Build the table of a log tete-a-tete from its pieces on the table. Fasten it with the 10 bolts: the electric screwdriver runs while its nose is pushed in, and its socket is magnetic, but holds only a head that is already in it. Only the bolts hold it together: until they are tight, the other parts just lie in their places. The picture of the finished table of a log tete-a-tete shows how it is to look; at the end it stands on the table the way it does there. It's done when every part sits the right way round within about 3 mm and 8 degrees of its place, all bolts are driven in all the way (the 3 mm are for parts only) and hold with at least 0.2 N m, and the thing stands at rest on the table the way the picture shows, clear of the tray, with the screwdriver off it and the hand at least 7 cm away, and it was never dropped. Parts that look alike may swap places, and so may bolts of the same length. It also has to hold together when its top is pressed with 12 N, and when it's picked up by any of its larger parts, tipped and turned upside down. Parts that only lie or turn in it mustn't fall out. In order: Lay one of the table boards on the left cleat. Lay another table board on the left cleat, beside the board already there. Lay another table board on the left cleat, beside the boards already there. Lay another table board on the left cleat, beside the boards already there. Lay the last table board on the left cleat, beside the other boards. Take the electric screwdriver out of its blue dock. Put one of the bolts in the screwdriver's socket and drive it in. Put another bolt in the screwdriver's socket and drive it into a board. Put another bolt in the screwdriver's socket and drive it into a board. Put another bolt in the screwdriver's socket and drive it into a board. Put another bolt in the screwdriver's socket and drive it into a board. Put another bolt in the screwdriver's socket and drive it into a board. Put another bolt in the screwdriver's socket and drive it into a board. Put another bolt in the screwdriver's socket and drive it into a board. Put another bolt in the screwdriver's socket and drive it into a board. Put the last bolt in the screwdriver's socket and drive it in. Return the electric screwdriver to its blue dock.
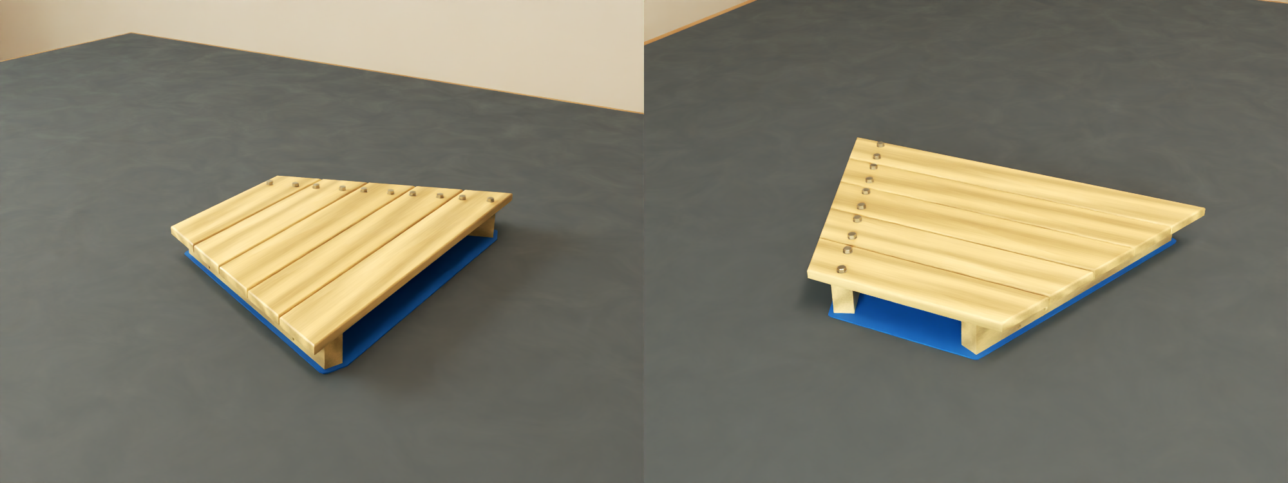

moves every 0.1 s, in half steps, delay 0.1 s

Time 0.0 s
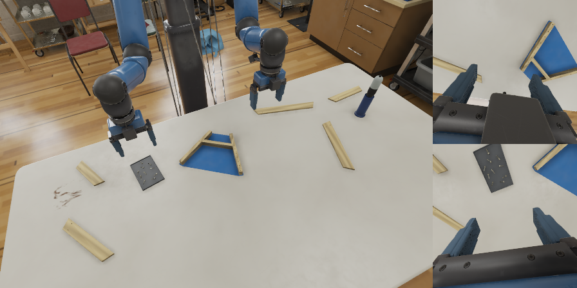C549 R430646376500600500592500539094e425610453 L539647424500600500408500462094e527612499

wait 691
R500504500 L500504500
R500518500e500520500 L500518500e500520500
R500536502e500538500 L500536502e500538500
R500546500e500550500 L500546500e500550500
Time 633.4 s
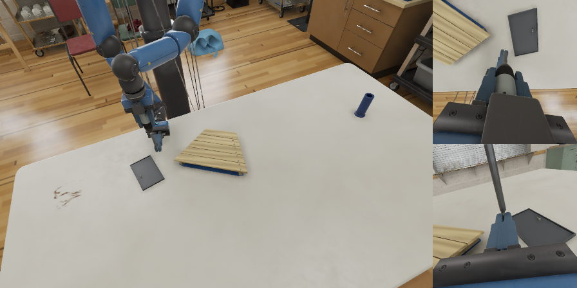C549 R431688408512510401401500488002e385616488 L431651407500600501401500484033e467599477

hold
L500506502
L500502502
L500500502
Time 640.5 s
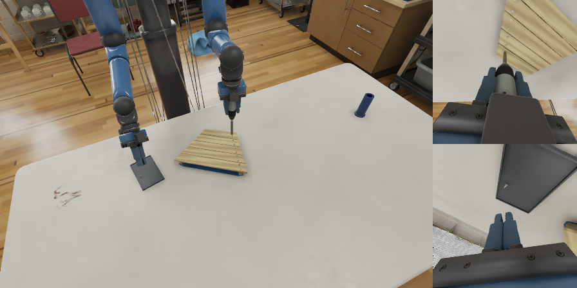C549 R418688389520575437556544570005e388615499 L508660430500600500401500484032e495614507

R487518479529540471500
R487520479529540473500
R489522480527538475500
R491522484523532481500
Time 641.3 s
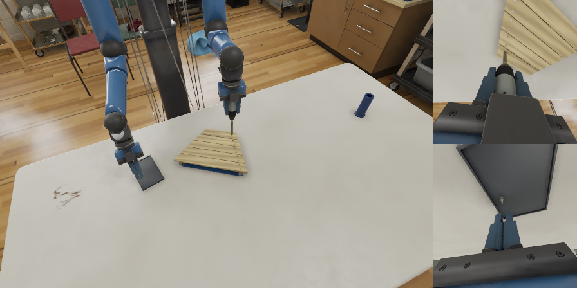C549 R414698382521587455591500542005e392616482 L508661430500600500401500484032e495614507

R500504502500500500500
R500500502
hold
hold
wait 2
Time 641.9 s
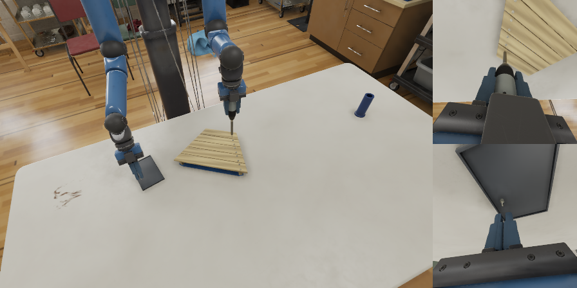C549 R414699382521587455591500542005e392616481 L508661430500600500401500484032e495614507

hold
hold
hold
hold
hold
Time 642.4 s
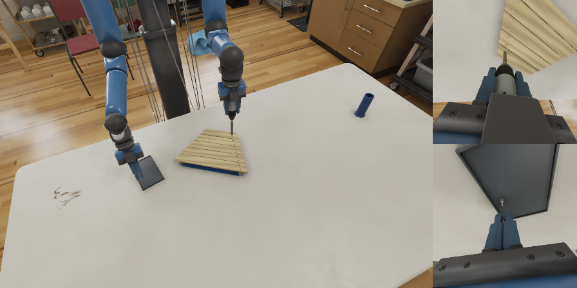C549 R414699382521587455591500542005e392616481 L508661430500600500401500484032e495614507

hold
hold
hold
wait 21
R500502502 L500500500
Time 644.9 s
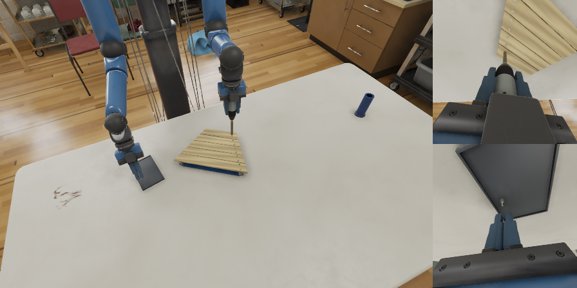C549 R414699382521587455591500542005e392616481 L508661430500600500401500484032e495614507

R498508504500502500500 L502508502
R498512506500504500500 L502510502
R498514506 L500506500
R498514502
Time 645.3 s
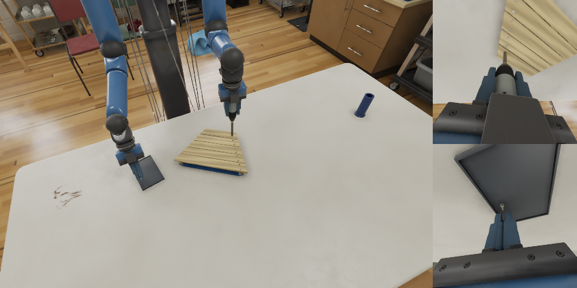C549 R414701383520587454591500540005e392616482 L508663430500600500401500484032e495614508

R498510500
R500506500
R500504502
R500504502
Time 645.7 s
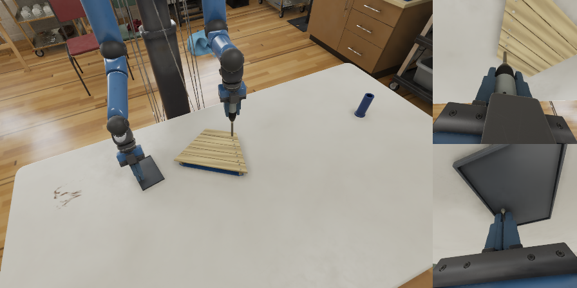C549 R414703383520587454591500540005e393616481 L508663430500600500401500484032e495614508

R498502504504500502500
R500500504512500505500
R500502502520500509500
R500504502529500511500
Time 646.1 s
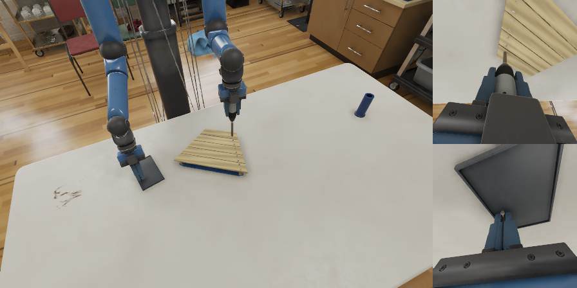C549 R414704384517590460591500540005e393616479 L508663430500600500401500484032e495614508

R500504502533500513500
R500504504533500514500
R500504504533500514500
R500504502531500513500
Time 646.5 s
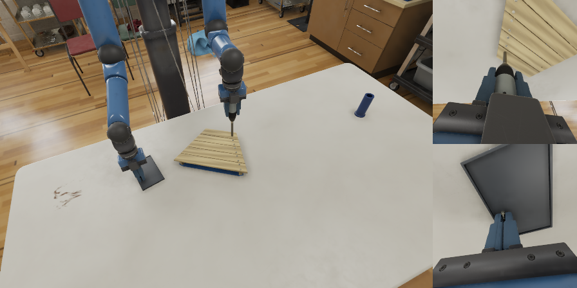C549 R414705384508598483591500540005e395615468 L508663430500600500401500484032e495614508

R500502502525500511500
R500502502518500507500
R498502502
R498502500502500502500
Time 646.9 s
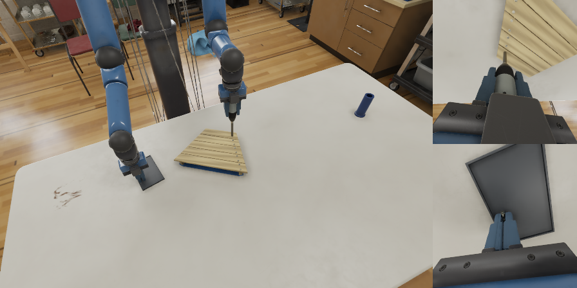C549 R414705384500600500591500540005e398611455 L508663430500600500401500484032e495614508

R498502500500500500495
hold
hold
hold
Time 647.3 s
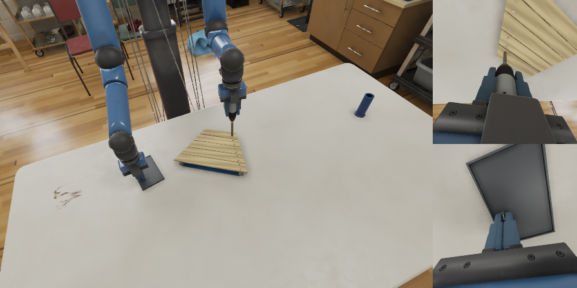C549 R414705384500600500591500540002e399611454 L508663430500600500401500484032e495614508

hold
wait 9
R500500502
R500494502 L500500500
R502486502 L500502500
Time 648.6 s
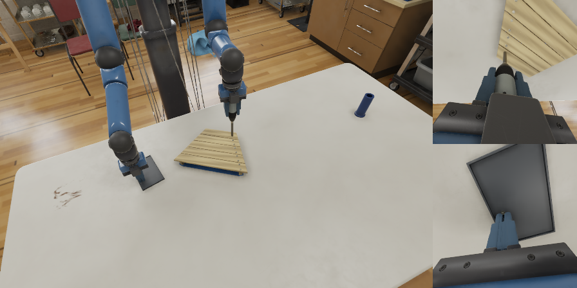C549 R414705384500600500591500540002e398611455 L508663430500600500401500484032e495614508

R502476500498496500500 L500504500
R502472502494490500500 L500506502
R504476506488480501500 L500506502
R506482508484470503500 L500508502
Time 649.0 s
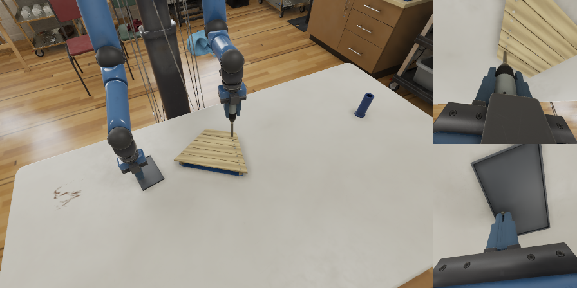C549 R414701385500600498590501544002e398612458 L508664429500600501401500484032e495614508

R508490510480460503500 L498510502
R510494510476454503500 L500510502
R510496510474452505500
R510496510472452507500 L500508502
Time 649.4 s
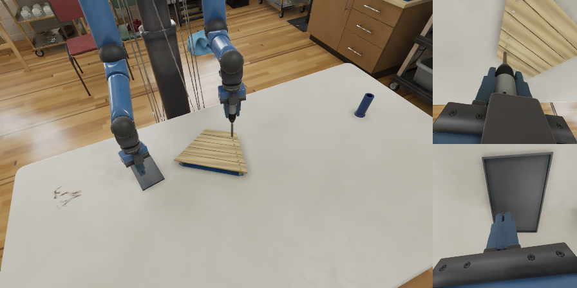C549 R416698387501599483573511567002e396615470 L508665430500600500401500484032e495614508

R511496512472452511500
R513496511473454513500
R513494511473456515500
R511494512473456517500 L500508502
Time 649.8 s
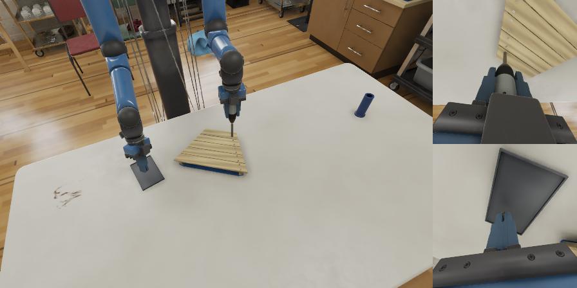C549 R418697389503593464543531585002e393616482 L508665430500600500401500484032e495614508

R511494512473456519500
R511494514473458521500
R511494514471458523500
R511492514471460525500
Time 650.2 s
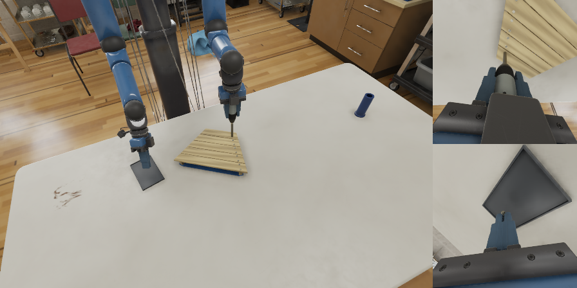C549 R421696392505584446507553584002e389616492 L508665430500600500401500484032e495614508

R511492514471462527500 L498508500
R513492511471464529500
R513494513471466531500
R513494513471466531500 L500508502
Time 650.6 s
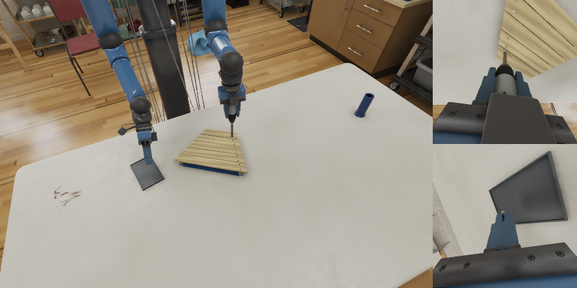C549 R423694396507572431470568567002e385615498 L508665430500600500401500484032e495614508

R511494514472468533500
R511492512470470537500 L500508502
R511490514470472539500
R511490514470474539500
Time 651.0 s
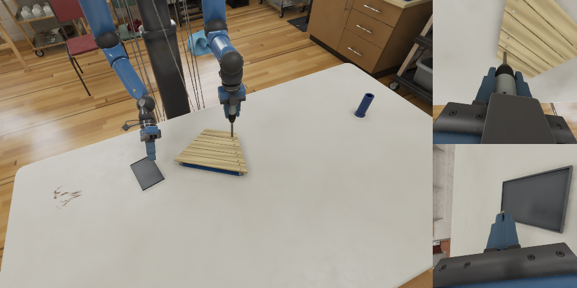C549 R426693399509557418438568540002e381614500 L508665430500600500401500484032e495614508

R511490514470478539500 L500510502
R511490516470480541500
R511490516470480541500
R511490514470482543500
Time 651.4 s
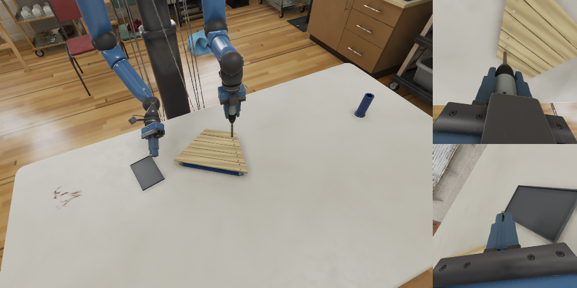C549 R428691403510539409415551513002e379614497 L508665430500600500401500484032e495615508

R511490512470486543500
R511490514470488543500
R511490514474490539500
R509492512478494533500
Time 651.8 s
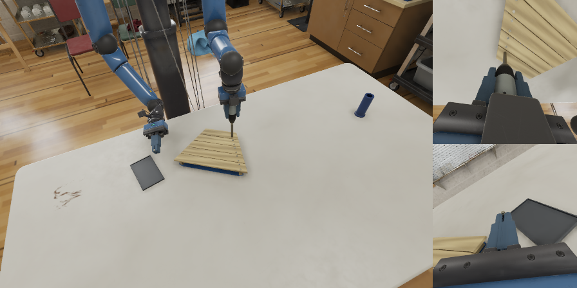C549 R430688406511520403402520493002e381615492 L508666430500600500401500484032e495615508

R504496506485496523500 L500508502
R502498504491498512500 L500510502
hold
hold
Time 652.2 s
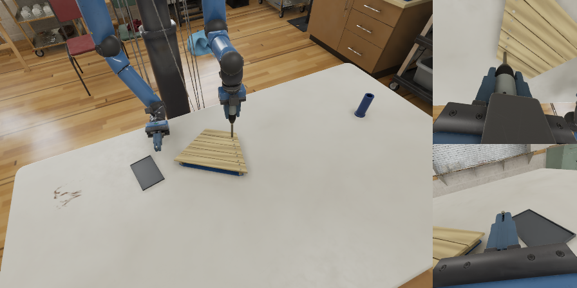C549 R431687408512509401401500488002e385616489 L508666430500600500401500484032e495615508

hold
L500508500
hold
hold
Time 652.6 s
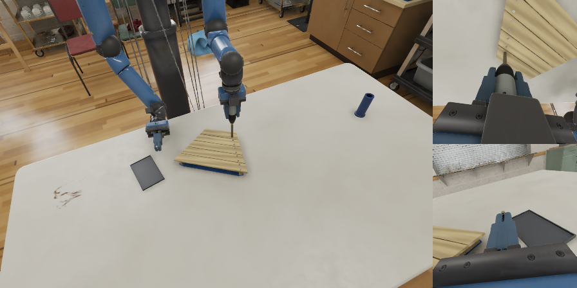C549 R431687408512509401401500488002e385616489 L508666430500600500401500484032e495615508

hold
hold
hold
hold
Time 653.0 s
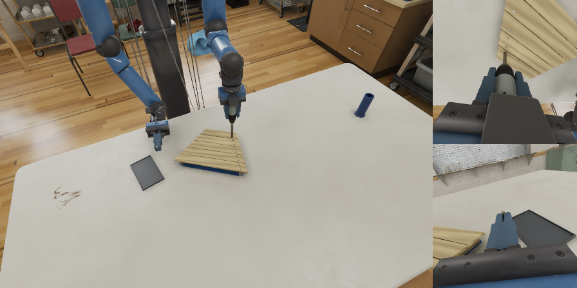C549 R431687408512509401401500488002e385616489 L508666430500600500401500484032e495614508

hold
hold
hold
hold
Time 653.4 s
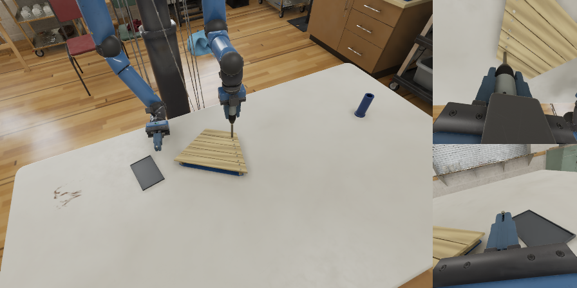C549 R431687408512509401401500488002e385616489 L508666430500600500401500483032e495614508

hold
hold
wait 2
L500502502
L500488502
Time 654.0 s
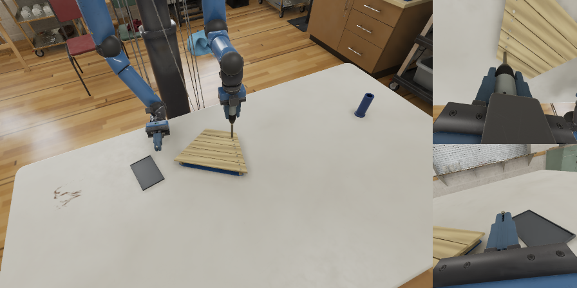C549 R431687408512509401401500488002e385616489 L508666430500600500401500484032e495614508

L500480500
L500484500
hold
hold
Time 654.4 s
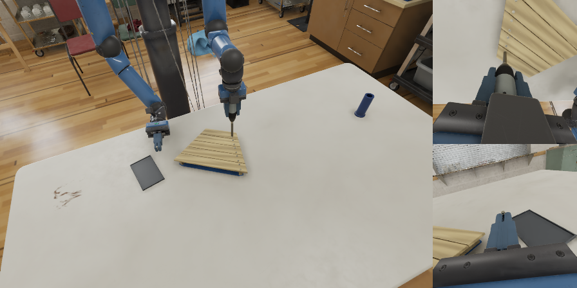C549 R431687408512509401401500488002e385616489 L508663430500600500401500484032e495615508

hold
hold
hold
hold
R500500500
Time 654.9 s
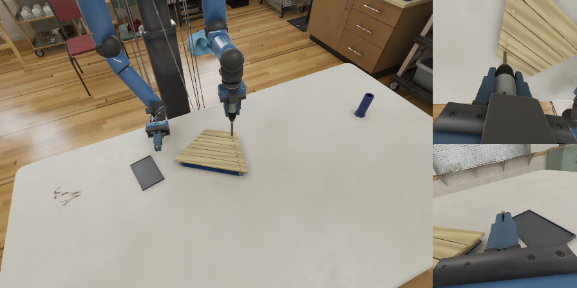C549 R431687408512509401401500488002e385616489 L508663430500600500401500484032e495614508

hold
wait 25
L500494500
L498486500
L490478496
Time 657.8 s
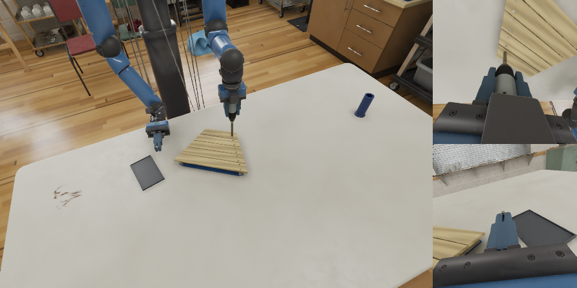C549 R431687408512509401401500488002e385616489 L508663430500600500401500484032e495614508

L474470491
L453470486
L431474479
L417478476498500500500
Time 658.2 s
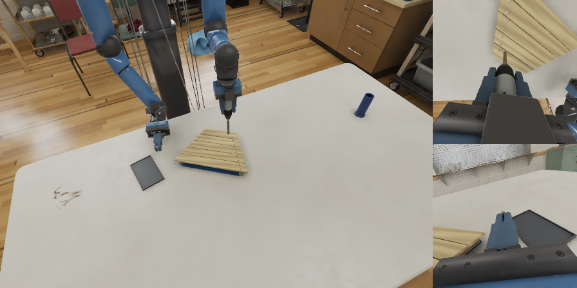C549 R431687408512509401401500488002e385616489 L502658428500600500401500484032e494614506

L411482476
L407484476
L407482474
L407482474
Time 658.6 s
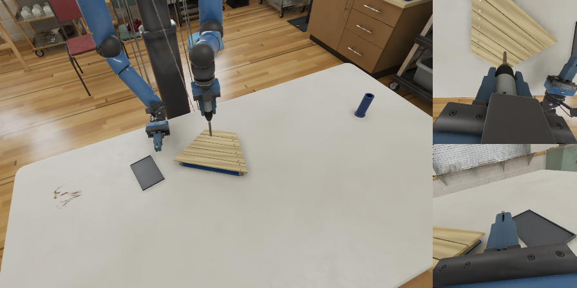C549 R431687408512509401401500488002e385616489 L482654422500600500401500484032e490613500

L409482476
L411482478498500500500
L411482476
L409482474
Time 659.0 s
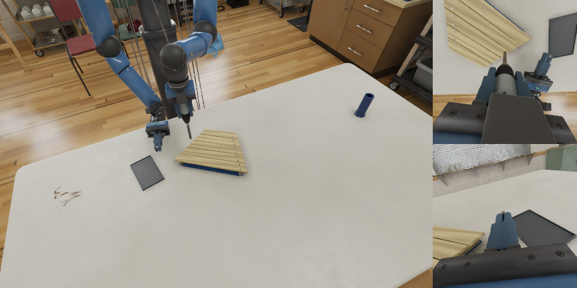C549 R431687408512509401401500488002e385616489 L462650417501600499401501484032e483609492

L409482474
L415484478
L425486481
L439492485
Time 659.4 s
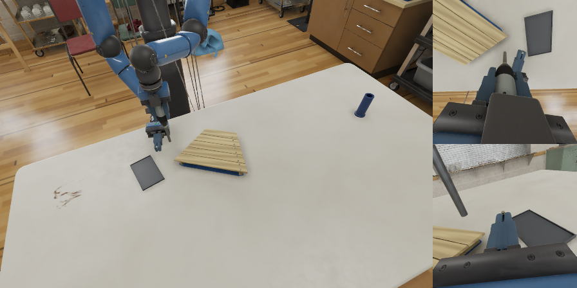C549 R431687408512509401401500488002e385616489 L442647411501600499401501484032e473604483

L457498490
L474502495
L486502497
L494502500
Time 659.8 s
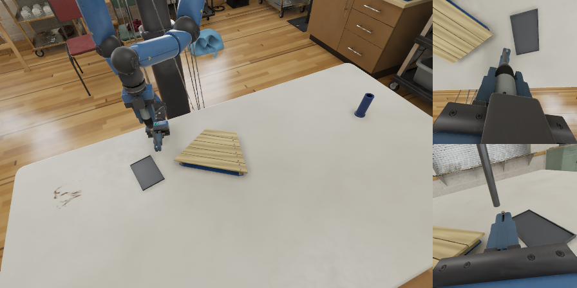C549 R431687408512509401401500488002e385616489 L431647408501600499401500484032e468600479

hold
L500498500
hold
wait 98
L500500500
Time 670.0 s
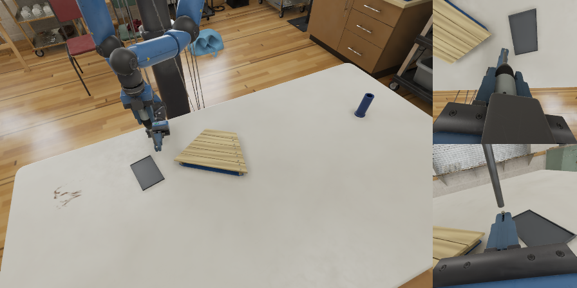C549 R431687408512509401401500488002e385616489 L431647408500600499401500484032e468600479

L500502500
L500504498
L500506498
L500506500
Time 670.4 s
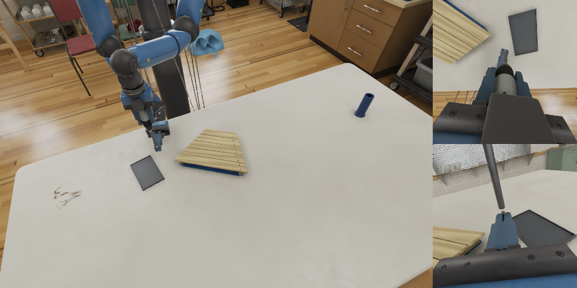C549 R431687408512509401401500488002e385616489 L431648408500600499401500484032e468600479

L500506500
L500504500
hold
L500500500
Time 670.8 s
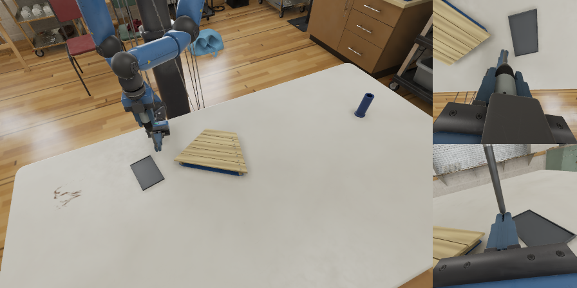C549 R431687408512509401401500488002e385616489 L431650408500600499401500484032e468600478

L500502500
L500504500498500500500
L500506500
L500508500
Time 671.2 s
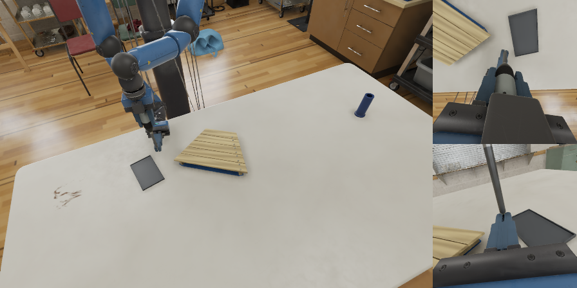C549 R431688408512510401401500488002e385616489 L431650408500600499401500484032e468600478

L500508500
L500508502
hold
hold
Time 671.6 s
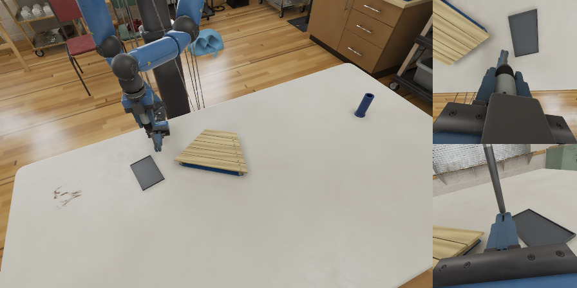C549 R431688408512510401401500488002e385616489 L431651407501600499401500484032e468599478

L500502502
L500500502
L500498502
hold
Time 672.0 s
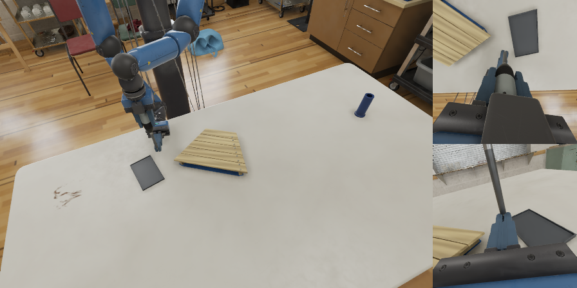C549 R431688408512510401401500488001e385616489 L431651408501600499401501484032e468600479

L500500502
hold
hold
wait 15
R500498500500500502514
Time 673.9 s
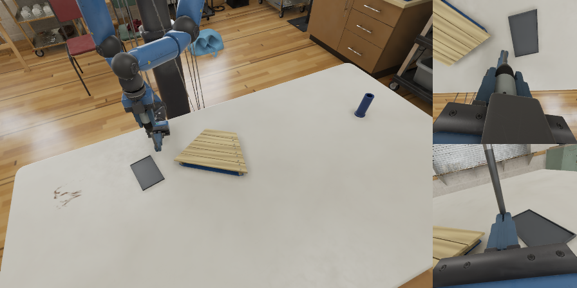C549 R431688408512510401401500488001e385616489 L431651408501600498401500484032e468600479

R500498500500500502509
hold
hold
R500500504
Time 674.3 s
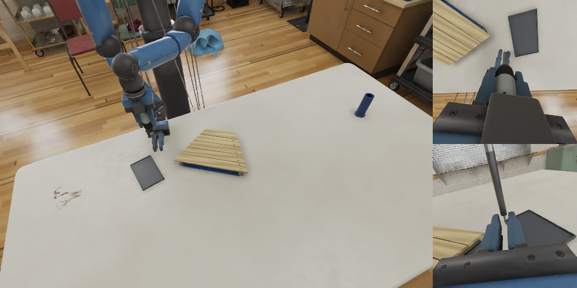C549 R431687407512510401401499488010e385616489 L431651408501600499401500484032e468600479

R498500508
R497498512
R493496520500502500500
R489494525500506502530
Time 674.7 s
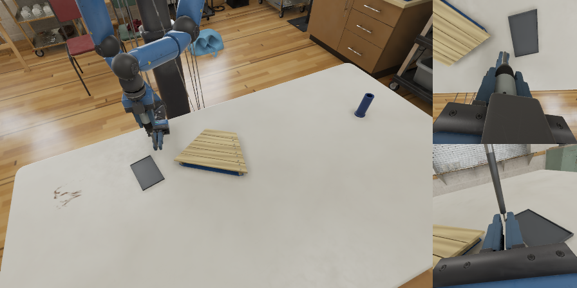C549 R431687410512510401401499488010e384616489 L431651408500600498401500484032e468600479

R477492515502514504500 L504496502
R464492502506526506500 L514494505
R453494486510536510500 L537496512
R443498475515542511500 L559498519
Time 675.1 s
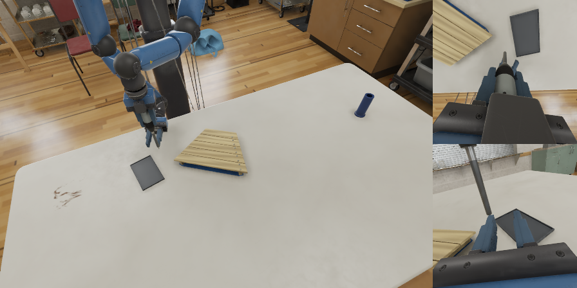C549 R424686412496513401400496503038e380615489 L433651409500600498401500484032e469601480

R439502471517546511500 L577502528
R437504475521546511500 L588506532
R437506481524544509500 L590508534
R439508485528544507500 L588506534
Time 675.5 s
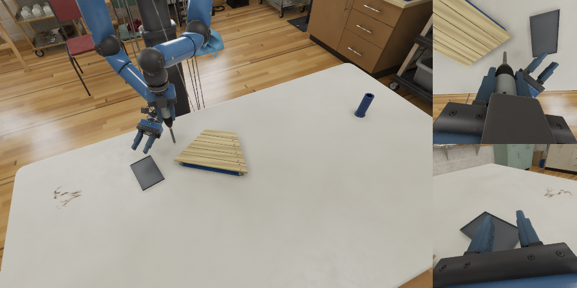C549 R410686406462526411407484535040e384616490 L451652415500600498401500484032e477607488

R443510489532542505500 L588506536
R448512494536540500500 L590506536
R454512498536538496500 L590508536
R460512500538534492500 L590508536
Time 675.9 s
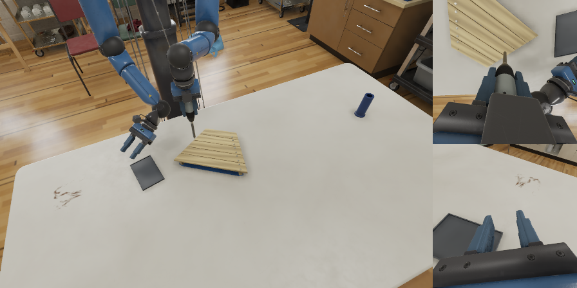C549 R398689404437545436422471556040e389616488 L471653423500600498401500484032e486612499

R466512500539530488500 L592506536
R472510499539526482500 L592506534
R478508497537522478500 L592506534
R484504495537520472500 L588506532
